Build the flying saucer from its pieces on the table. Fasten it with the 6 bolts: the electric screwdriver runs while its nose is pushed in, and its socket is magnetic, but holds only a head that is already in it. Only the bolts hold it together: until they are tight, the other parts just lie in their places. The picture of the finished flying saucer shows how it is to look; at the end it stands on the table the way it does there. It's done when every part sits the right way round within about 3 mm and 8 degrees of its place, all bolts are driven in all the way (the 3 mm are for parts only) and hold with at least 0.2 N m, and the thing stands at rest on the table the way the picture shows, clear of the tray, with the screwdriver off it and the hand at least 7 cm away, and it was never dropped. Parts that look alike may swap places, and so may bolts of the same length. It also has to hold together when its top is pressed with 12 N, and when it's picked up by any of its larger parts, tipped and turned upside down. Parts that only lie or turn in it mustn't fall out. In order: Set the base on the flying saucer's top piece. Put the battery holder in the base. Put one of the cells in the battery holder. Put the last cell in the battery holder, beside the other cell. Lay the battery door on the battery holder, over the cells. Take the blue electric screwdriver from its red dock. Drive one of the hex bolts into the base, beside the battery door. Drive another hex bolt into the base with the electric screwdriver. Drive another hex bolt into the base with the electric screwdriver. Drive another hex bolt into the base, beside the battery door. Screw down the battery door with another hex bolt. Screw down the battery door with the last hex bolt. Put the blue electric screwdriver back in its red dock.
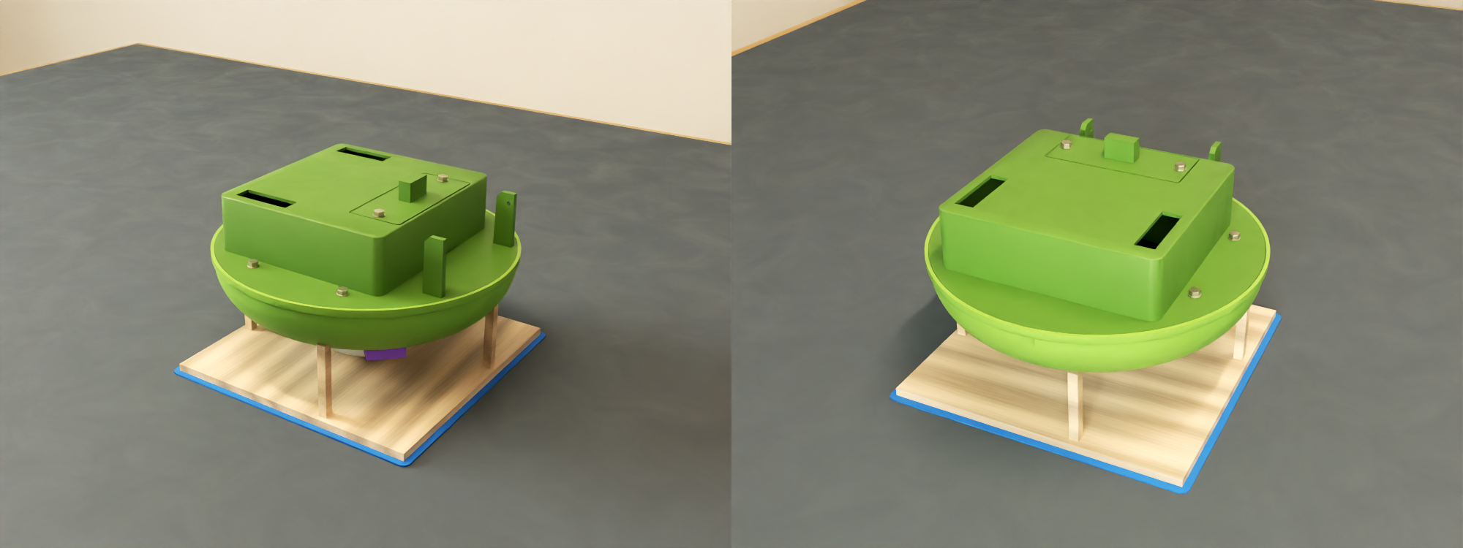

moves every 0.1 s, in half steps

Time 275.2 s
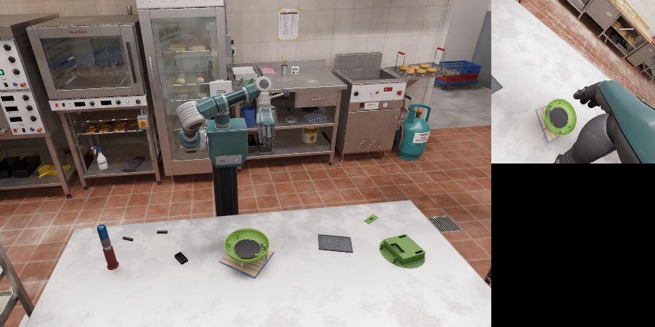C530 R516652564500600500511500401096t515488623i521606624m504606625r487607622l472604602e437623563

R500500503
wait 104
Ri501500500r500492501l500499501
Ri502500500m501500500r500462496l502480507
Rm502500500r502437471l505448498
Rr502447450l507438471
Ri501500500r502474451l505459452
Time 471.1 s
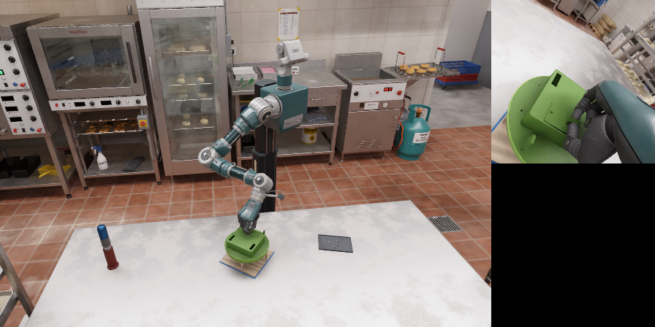C530 R494739517491599486447483417000t518538605i519556607m506544564r490542557l479541552e449694600

R505500509503500497500
R502502506511500494500
R500502503515500490500t500502500i501496498
R500502503518500488500t500501500
R500502500515500490500t501502499
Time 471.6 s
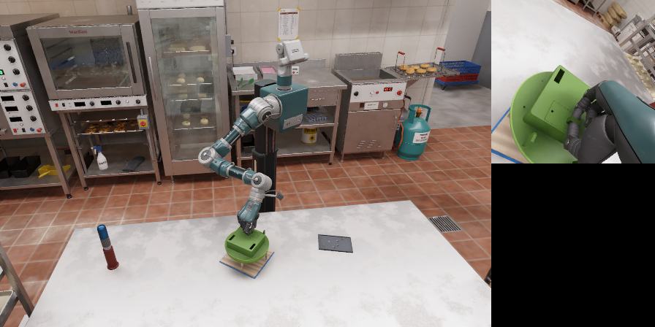C530 R495740517497600495446494416000t518539605i519557608m506544565r490542557l478541552e449694599

R502502499
R503500497e499494493
Rt500503499
R498500501
hold
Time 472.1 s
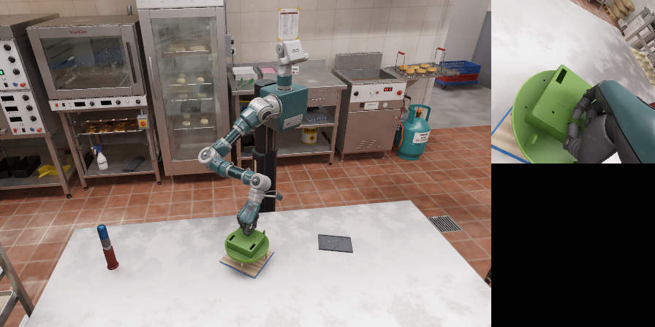C530 R495740517499600499446498416000t518539605i519556607m506544564r490542557l479541552e449693597

Rt500501499i500499499
Rt500499500i500501500m500500502r500499502l500499501
Ri500502501
Rt500497501i500503501l500500501
Rt500497500i499503500
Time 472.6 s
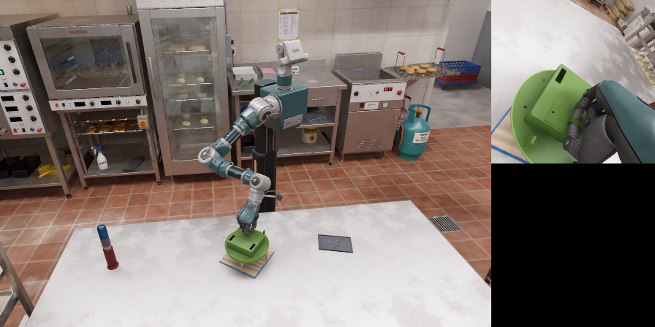C530 R495740517499600499446498416000t518538605i519557607m506544566r490541559l479540553e449693598

Ri499503500
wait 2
Rt500498501i500503501
Ri500503501
Rt500498501i500503501
Ri500503501
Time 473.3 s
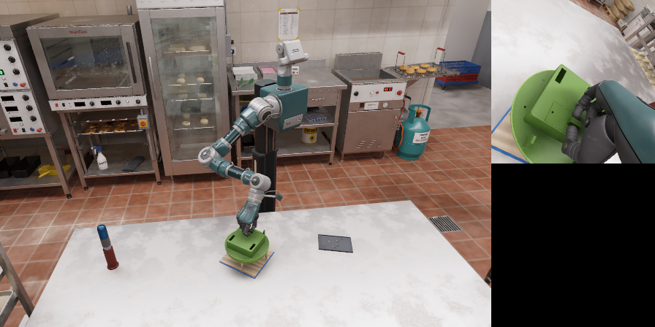C530 R495740517499600499446498416004t518534606i518562607m506544566r490541559l479541553e449693598

R501498502i500501500m500499502r500500501l500499501
R500494503t500499500
hold
Rt500499500m500500502r500500502l500500502
R501496502m500500504r500499504l500500503
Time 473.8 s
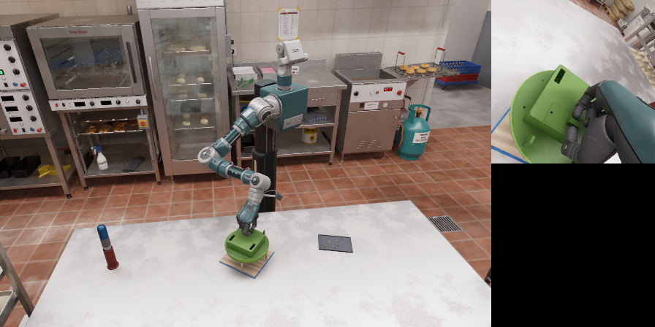C530 R495739517499600499446498416005t518533606i518562607m506543569r490541561l478540555e449693598

Rm500500504r500499504l500500504
Rm500500504r500500504
Rt500499500r500500502
Rl501499501
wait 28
R503490503
R501472502
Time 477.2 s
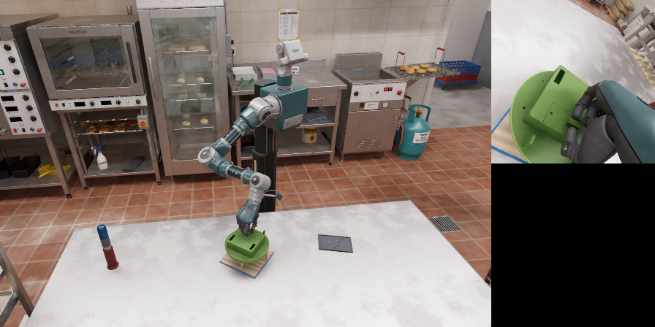C530 R495739517499600499446498416006t518532606i518562607m506543574r490540566l479539559e449692597

R501458502
R501456502
R501468502
R501482502
hold
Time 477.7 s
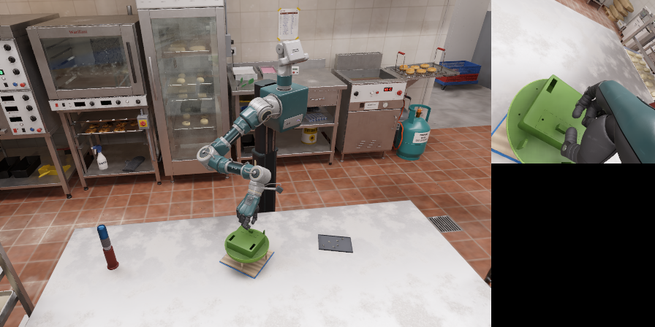C530 R495731517499600499446498416006t518532606i518562607m506543574r490540566l479539559e448690596

hold
R500500503
Rt500500501i499500502
Rt500495507i498506509m499500507r500499502
Rt500482516i499521517m498508527r500498516l501497507
Rt500468517i501534515m497533546r498517545l500504531
Rt500464510i502531507m498556542r496551553l496531547
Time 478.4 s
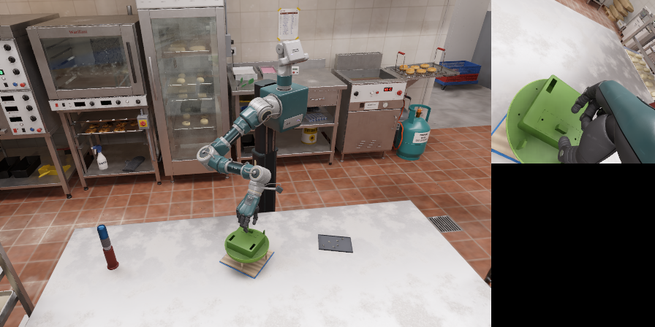C530 R495730517499600499446498416038t518514622i517584625m505551603r490539586l480535570e448690596

Rt499475502i504522500m499549523r497565536l492560536
Rt498488498m501529505r500544512l493557513
Rt498495498m501514499r501523499l497536495
Rr501509498l499515494
hold
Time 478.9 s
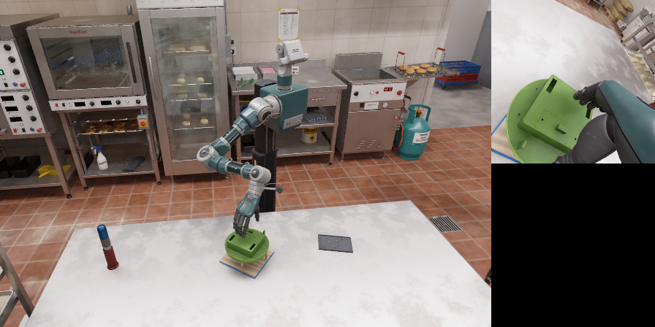C530 R495731517499600499446498416096t516488623i521605624m504605625r488604622l472602604e448690596

hold
hold
R501496502
R501482502
R501468504
R501462504
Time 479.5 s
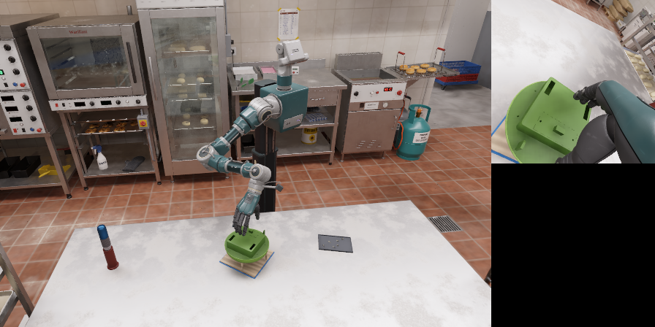C530 R495727516499600498446498416096t515488623i521605624m504606625r488606621l472604602e448689595

R501466504e495484491
R501478502
hold
hold
hold
hold
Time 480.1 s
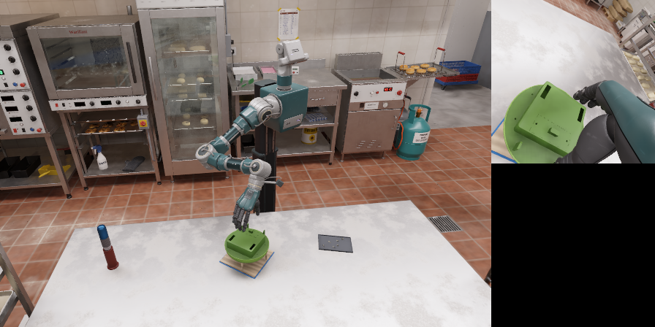C530 R495723517499600499446498416096t515488623i521605624m504606625r488607621l472604602e447687594

R500498503 B500497500
B499490499
B497481499
B496472498
B495464498
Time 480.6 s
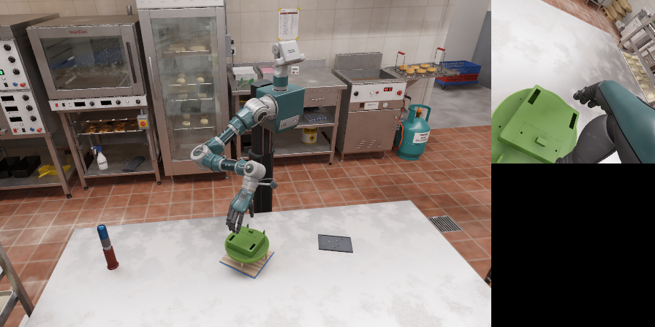C530 R487723513499600499445498416096t515488623i521605624m504606625r488607621l472604602e441687591

B495458498
B494455498
B494455498
B495458497
R504498505500500500500 B496462498
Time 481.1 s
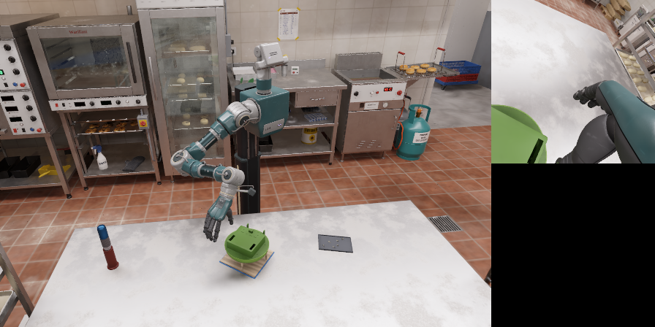C530 R465723502499600499445499417096t515488623i521605624m504606625r488607621l472604602e421687580

B496468498
B496475499
B498485499
hold
hold
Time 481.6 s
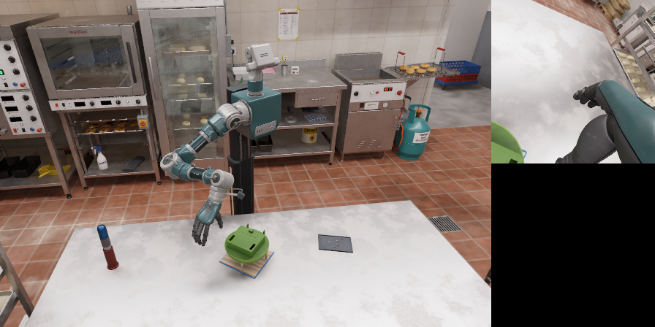C530 R457723497499600499444499417096t515488623i521605624m504606625r488607621l472604602e411687575

hold
R498498501
hold
hold
hold
